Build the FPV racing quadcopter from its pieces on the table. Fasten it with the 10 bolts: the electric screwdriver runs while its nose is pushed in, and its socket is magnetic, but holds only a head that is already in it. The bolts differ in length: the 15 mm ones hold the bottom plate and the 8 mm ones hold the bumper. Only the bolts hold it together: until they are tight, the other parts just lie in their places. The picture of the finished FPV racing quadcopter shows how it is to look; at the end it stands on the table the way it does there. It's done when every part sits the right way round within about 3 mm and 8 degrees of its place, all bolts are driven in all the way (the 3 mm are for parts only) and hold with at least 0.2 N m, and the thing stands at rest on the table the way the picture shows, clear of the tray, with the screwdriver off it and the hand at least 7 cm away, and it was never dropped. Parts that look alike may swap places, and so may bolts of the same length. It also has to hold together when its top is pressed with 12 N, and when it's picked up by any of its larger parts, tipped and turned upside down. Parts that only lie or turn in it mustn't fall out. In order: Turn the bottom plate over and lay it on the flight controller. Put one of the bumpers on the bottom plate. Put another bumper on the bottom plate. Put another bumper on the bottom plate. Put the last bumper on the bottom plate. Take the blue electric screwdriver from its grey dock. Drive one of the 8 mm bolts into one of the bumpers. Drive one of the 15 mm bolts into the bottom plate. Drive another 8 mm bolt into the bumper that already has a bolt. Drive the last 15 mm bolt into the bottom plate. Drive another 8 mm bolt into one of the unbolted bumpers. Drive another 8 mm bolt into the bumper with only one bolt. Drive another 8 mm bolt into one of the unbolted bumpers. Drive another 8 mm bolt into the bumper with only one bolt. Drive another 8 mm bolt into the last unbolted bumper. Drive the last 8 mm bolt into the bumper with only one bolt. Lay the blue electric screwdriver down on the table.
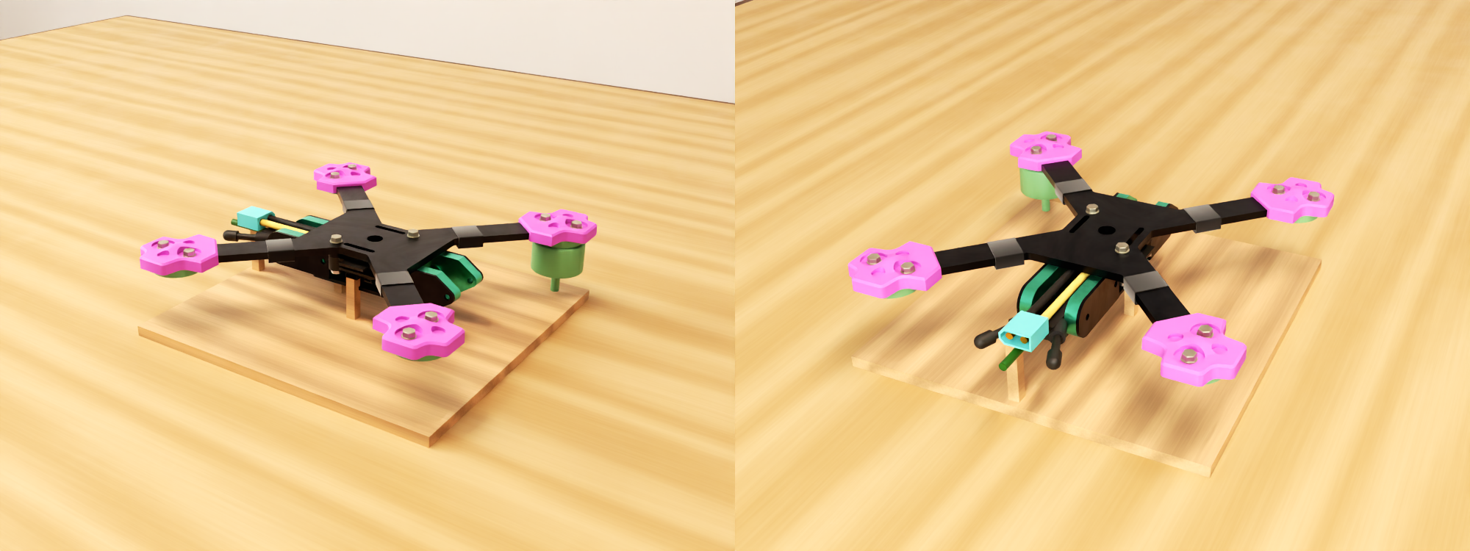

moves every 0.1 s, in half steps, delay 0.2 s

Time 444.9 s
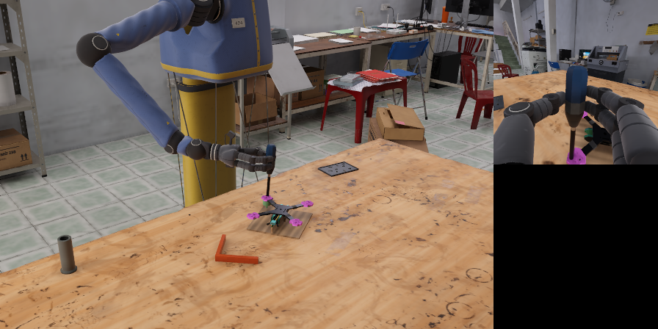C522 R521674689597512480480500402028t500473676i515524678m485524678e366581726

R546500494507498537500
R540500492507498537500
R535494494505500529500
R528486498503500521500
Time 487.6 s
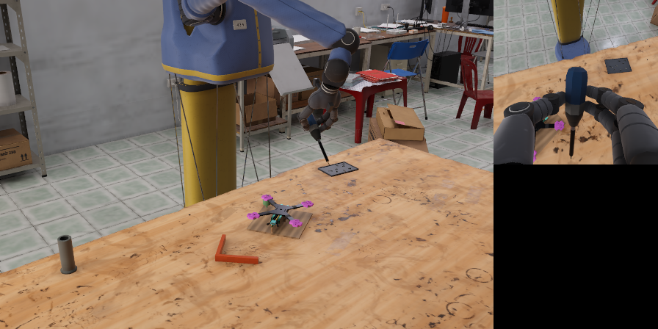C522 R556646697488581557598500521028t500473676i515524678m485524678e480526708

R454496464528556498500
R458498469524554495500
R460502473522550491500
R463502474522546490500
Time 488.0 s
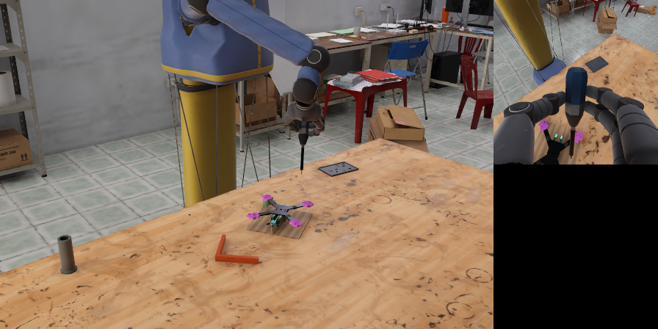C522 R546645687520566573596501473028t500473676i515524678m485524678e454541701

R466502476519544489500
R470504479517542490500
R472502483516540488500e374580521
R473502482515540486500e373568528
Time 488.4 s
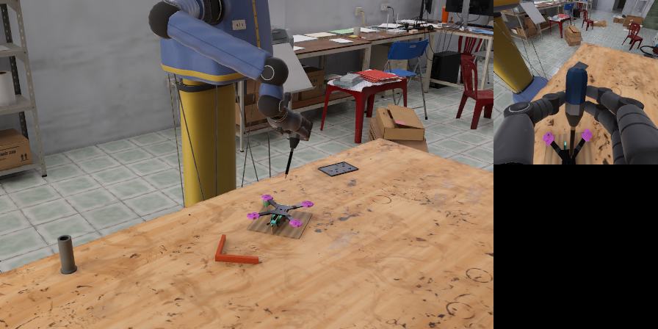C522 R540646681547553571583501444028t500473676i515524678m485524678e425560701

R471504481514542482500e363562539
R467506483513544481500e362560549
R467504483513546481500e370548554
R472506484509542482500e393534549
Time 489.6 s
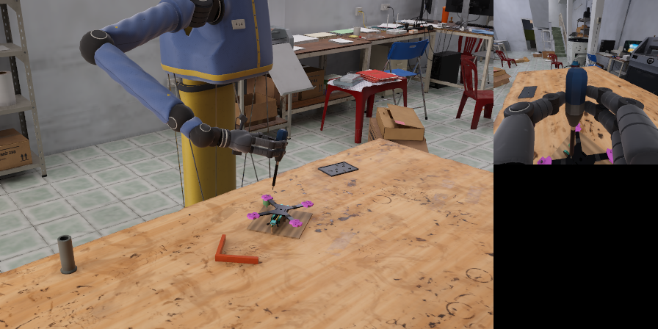C522 R525655669597518518519501402028t500473676i515524678m485524678e368582725

R497522504499528485500
R502520504499522489500
R502520504498514492500
R503522505e517522494
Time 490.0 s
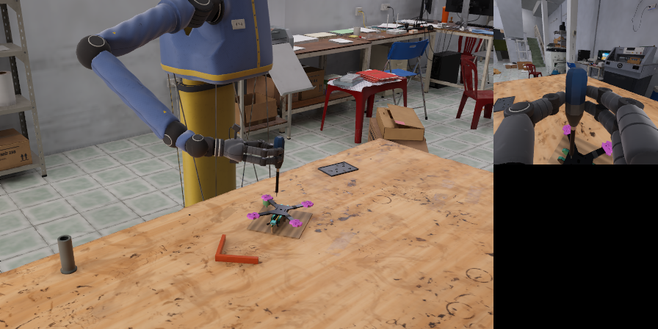C522 R524660668600508499499500400028t500473676i515524678m485524678e366587727

R503520505
hold
R500500504
hold
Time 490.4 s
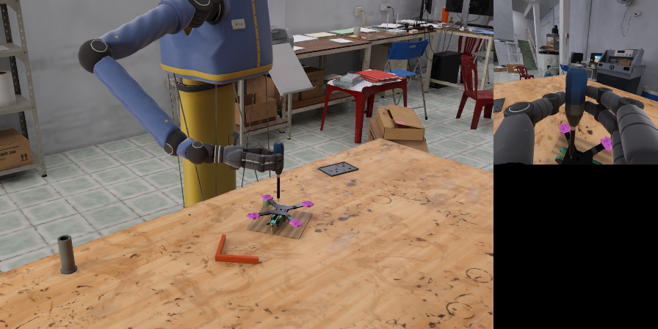C522 R525665668600506496496500400028t500473676i515524678m485524678e368589727

hold
hold
hold
hold
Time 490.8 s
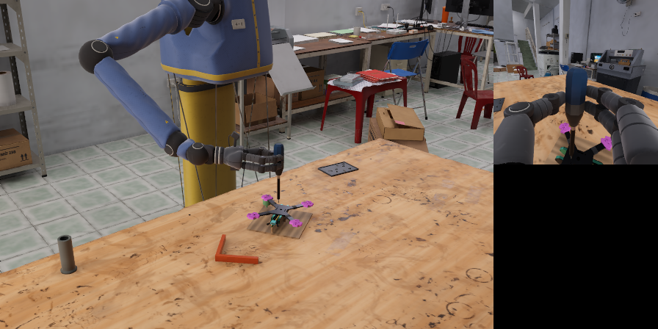C522 R525665668600506496496500400028t500473676i515524678m485524678e368589727

hold
hold
hold
hold
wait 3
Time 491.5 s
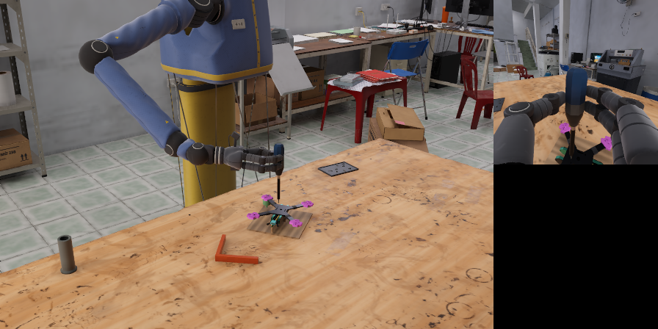C522 R525665668600506496496500400028t500473676i515524678m485524678e368589727

hold
hold
hold
hold
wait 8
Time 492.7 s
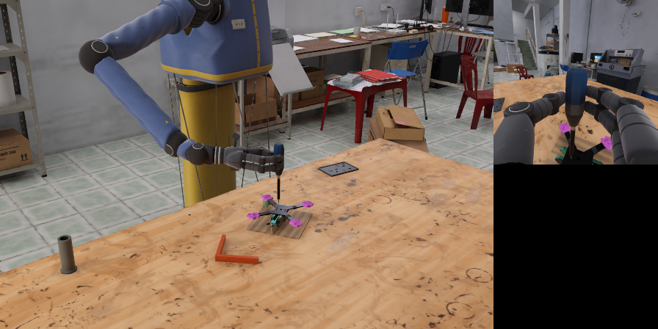C522 R525665668600506496496500400028t500473676i515524678m485524678e368589727

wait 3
R501498502
R501502502501500502500
R500506504
R500506504
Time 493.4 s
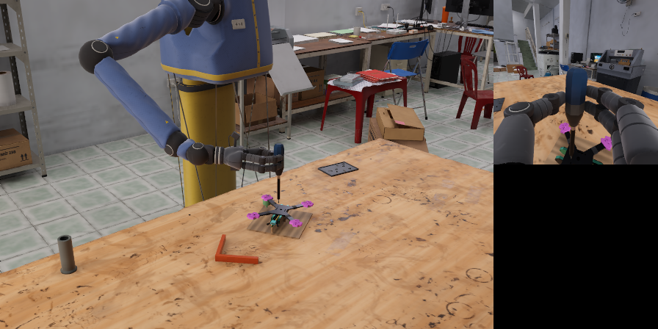C522 R525666668600506496496500400028t500473676i515524678m485524678e368589726

R502504504
R502502504
hold
hold
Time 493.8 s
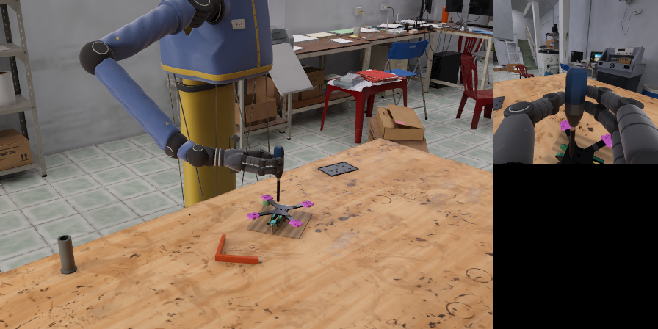C522 R525667668600507496496500400028t500473676i515524678m485524678e369590726

R501494502498500501500
hold
hold
hold
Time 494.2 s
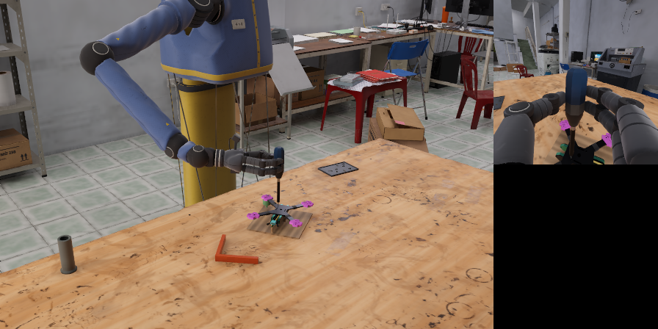C522 R525668668600507496496500400028t500473676i515524678m485524678e369590726

hold
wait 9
R500496504
R500498504
R500500504
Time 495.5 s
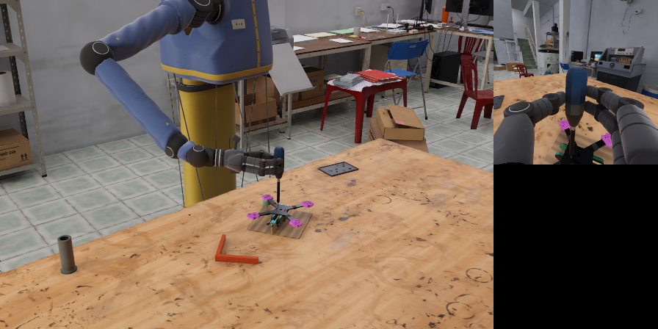C522 R525668668600507496496500400028t500473676i515524678m485524678e369590726

R499500503
R499500503
R501498502
R502498504
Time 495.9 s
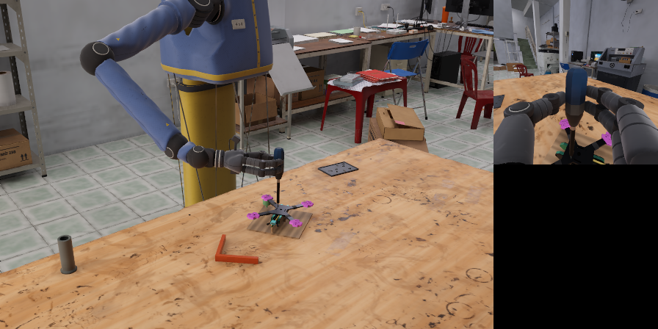C522 R525669668600507496496500400028t500473676i515524678m485524678e369591726

R502498504
R502498504
hold
hold
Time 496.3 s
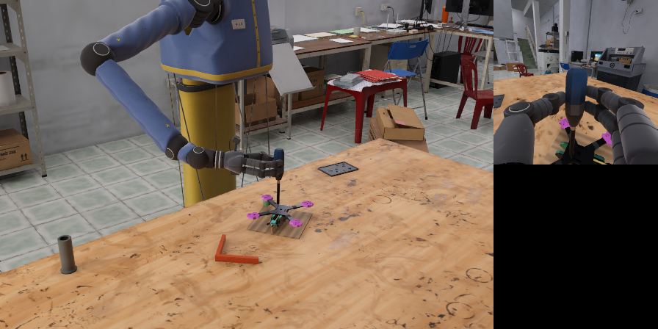C522 R525670668600507496496500400028t500473676i515524678m485524678e369591726

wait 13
R499500503
R499506503
R501512502
R502512504
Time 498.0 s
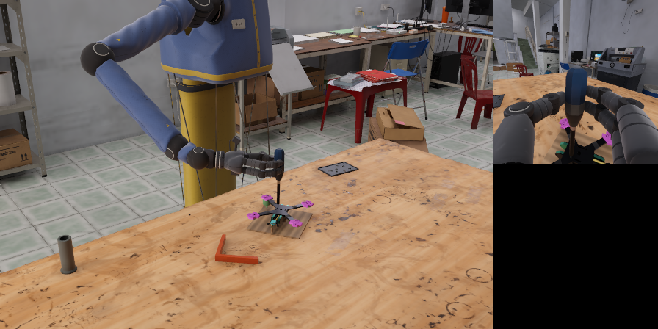C522 R525670668600507496496500400028t500473676i515524678m485524678e370592726

R500514504
hold
hold
hold
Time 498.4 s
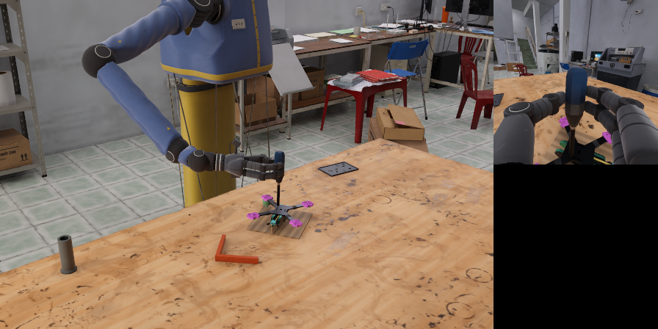C522 R525672668600507496496500400028t500473676i515524678m485524678e371594726

hold
R498506505
hold
hold
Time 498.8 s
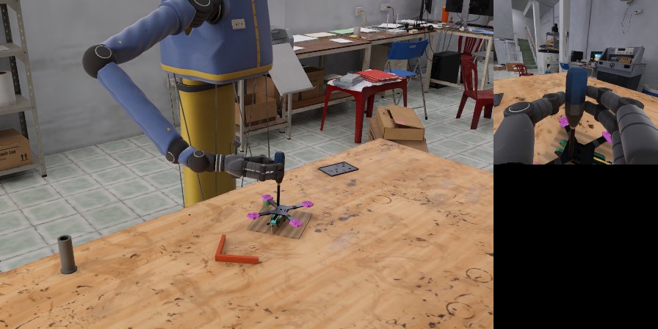C522 R525672668600507496496500400028t500473676i515524678m485524678e371594726

hold
hold
R497506504
hold
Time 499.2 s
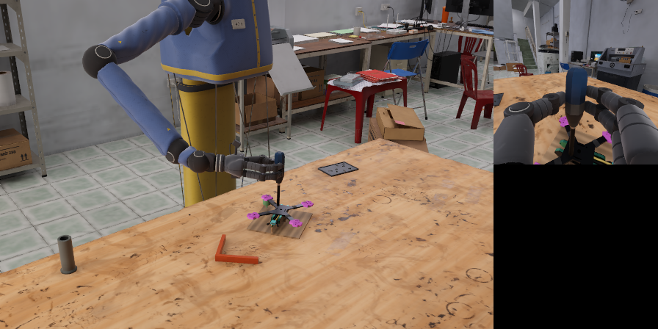C522 R525672668600507496496500400028t500473676i515524678m485524678e371594726

hold
hold
hold
R500506504
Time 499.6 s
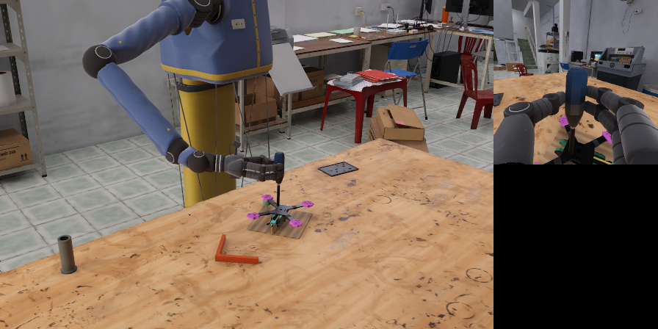C522 R525672668600507496496500400028t500473676i515524678m485524678e371594726

hold
hold
hold
hold
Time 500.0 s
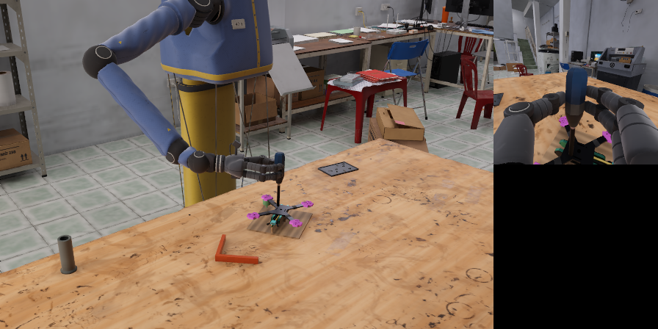C522 R525673668600507496496500400028t500473676i515524678m485524678e371594726

R498506505
hold
hold
hold
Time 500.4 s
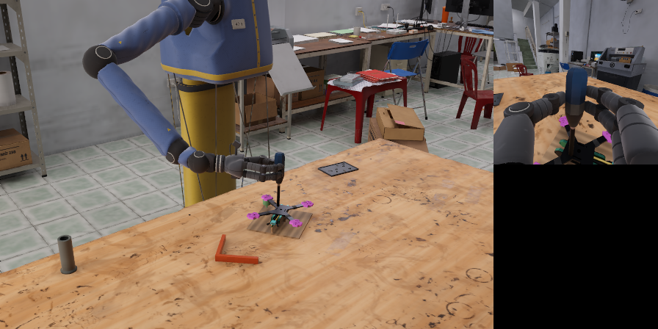C522 R525673668600507496496500400028t500473676i515524678m485524678e371594726

hold
R498506505
hold
hold
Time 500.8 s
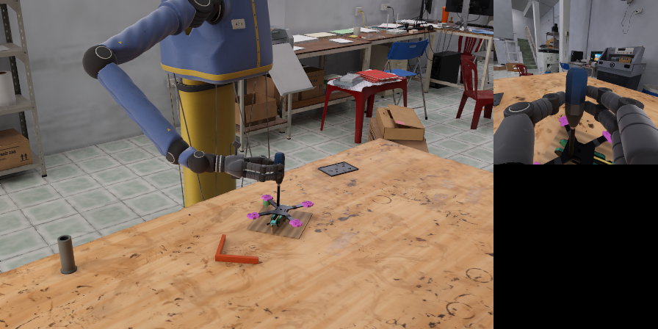C522 R525673668600507496496500400028t500473676i515524678m485524678e371594726

hold
R497506504
hold
hold
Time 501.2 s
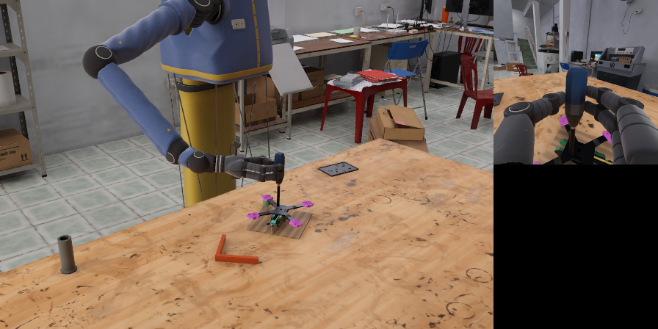C522 R525673668600507496496500400028t500473676i515524678m485524678e371594726

R500506504
hold
hold
hold
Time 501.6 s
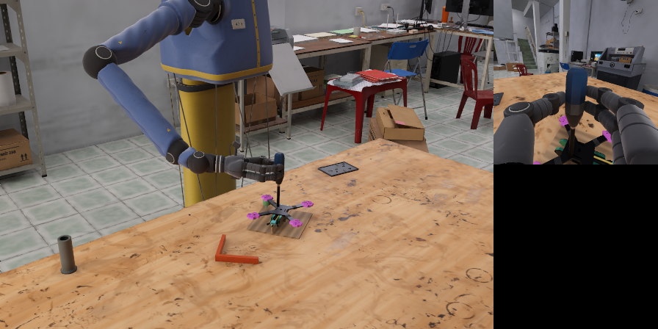C522 R525673668600507496496500400028t500473676i515524678m485524678e371594726

R498506505
hold
hold
hold
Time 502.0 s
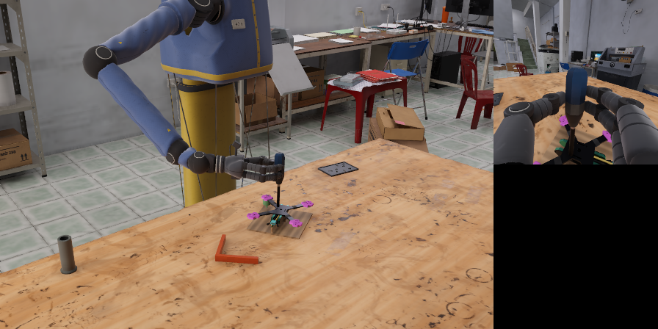C522 R525673668600507496496500400028t500473676i515524678m485524678e371594726

hold
R497506504
hold
hold
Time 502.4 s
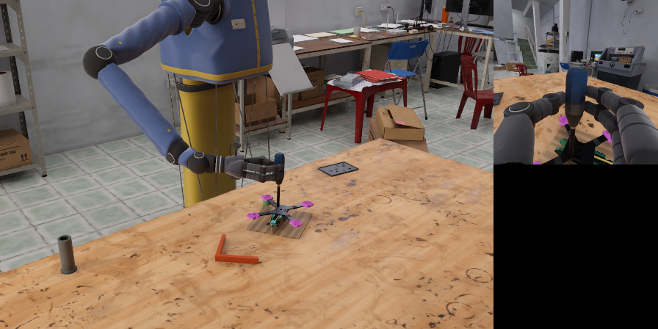C522 R525673668600507496496500400028t500473676i515524678m485524678e371594726

R499506503t500521493i500479492m500479492
Rm500480492
Rt500522492i500480493m500481493
Ri500481493
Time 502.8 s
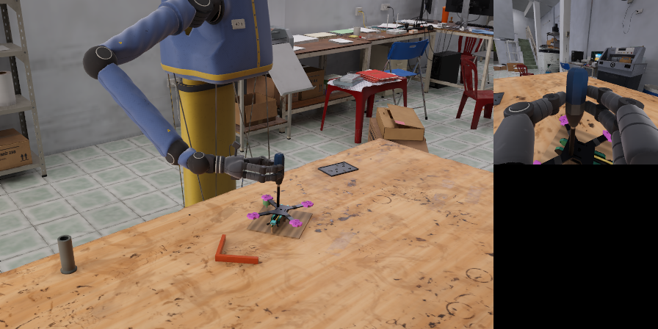C522 R525674668600507496496500400028t500473676i515524678m485524678e371594726

Rt500523491
hold
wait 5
R503504505502500504500
R509496505503500510500
